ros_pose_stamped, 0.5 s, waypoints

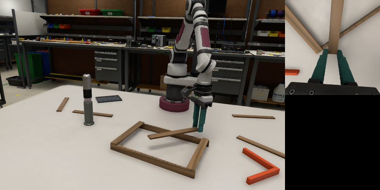R 351 143 62, 0 0 -100, -79 -62 0, 24. Camera 1126 136 428, -91 -27 -31, -29 96 3
pose: {position: {x: 0.3512, y: 0.1427, z: 0.0624}, orientation: {x: 0.899, y: -0.439, z: 0.000, w: 0.001}}
gripper: {position: 0.0243}

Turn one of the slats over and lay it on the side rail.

pose: {position: {x: 0.3641, y: 0.1381, z: 0.0540}, orientation: {x: 0.985, y: -0.173, z: 0.002, w: 0.003}}
gripper: {position: 0.0212}
